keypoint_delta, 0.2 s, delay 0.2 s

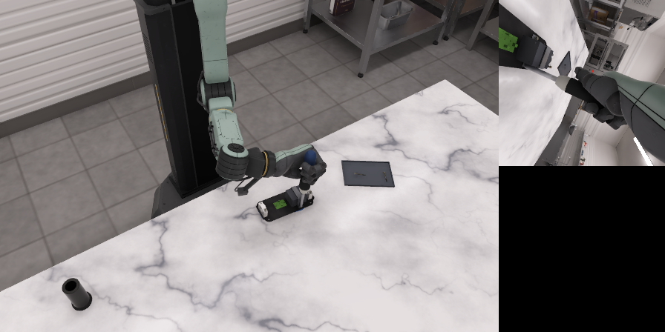R 204 850 653, 83 34 -45, 46 4 88, 0, tips 79 114 95, 28 38 83, 6 37 69, -16 38 60. Camera 996, 0 76 65, 100 0 0

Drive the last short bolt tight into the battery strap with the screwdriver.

R501504500501499500501499500t500500501i500500496m500503500r500503498
